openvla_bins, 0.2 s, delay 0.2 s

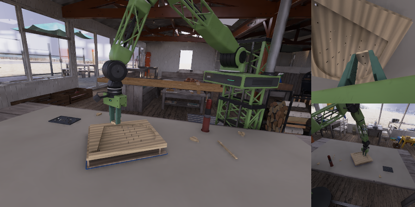R -190 91 724, -5 96 26, -79 -20 57, 31. Base. Camera 379, 5 -96 -26

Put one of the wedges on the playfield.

120 130 133 126 156 135 3 128 128 128
